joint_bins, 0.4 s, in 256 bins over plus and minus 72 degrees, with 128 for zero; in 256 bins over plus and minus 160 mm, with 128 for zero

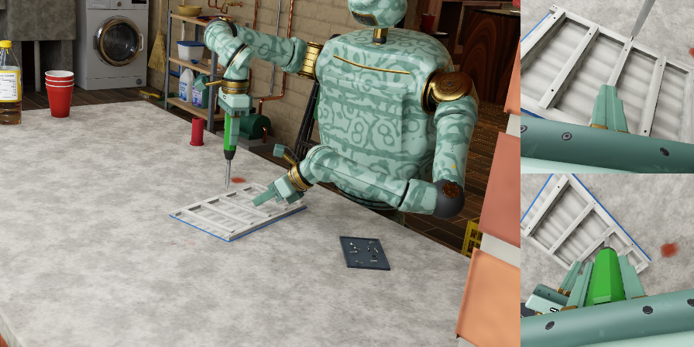R joints 120 26 -101 90 -108 105 -126, 552 -113 939, -1 0 -100, -42 -91 0, 31. L joints 59 29 -58 104 -134 64 -31, 541 -9 802, 26 -72 -65, -94 -34 0, 0. Torso joints 205. Base. Camera 1643 1023 1415, -69 -64 -34, -70 70 9

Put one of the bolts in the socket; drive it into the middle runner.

126 128 128 128 127 126 129 48 128 128 128 128 128 128 128 0 128 128 128 128
